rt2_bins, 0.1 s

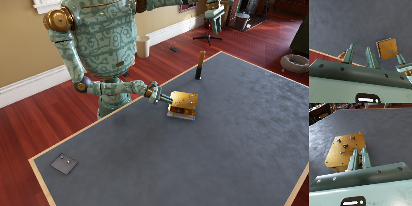R 478 101 122, 73 58 -37, 63 -78 2, 11. L 485 438 442, 30 14 -94, 10 -99 -12, 33. Base. Camera 1026 -527 866, -54 50 -68, 68 74 0

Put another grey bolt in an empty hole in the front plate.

0 128 128 127 128 127 128 255 128 128 128 128 128 128 179 128 128 128
